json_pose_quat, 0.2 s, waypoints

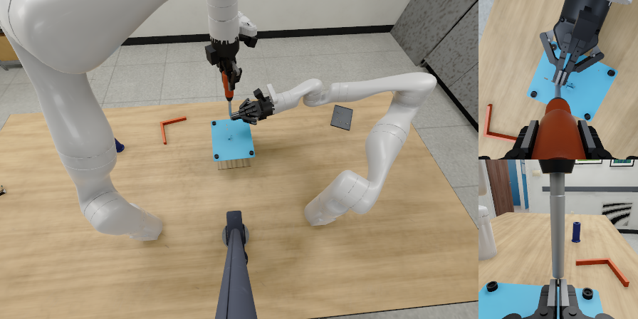R 427 -38 199, -13 97 -18, 99 14 0, 2. L 423 -14 377, 1 -1 -100, -90 -44 0, 37. Camera -96 -5 807, 47 -4 -88, -8 -100 0
{"right": {"position": [0.427, -0.038, 0.199], "rotation": [0.484, -0.505, -0.578, -0.421], "gripper": 0.002}, "left": {"position": [0.423, -0.014, 0.377], "rotation": [0.003, 0.849, -0.529, 0.007], "gripper": 0.037}}

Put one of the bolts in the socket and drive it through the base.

{"right": {"rotation": [0.484, -0.504, -0.577, -0.421], "gripper": 0.000}, "left": {"position": [0.423, -0.014, 0.378], "rotation": [0.006, 0.890, -0.456, 0.006], "gripper": 0.000}}
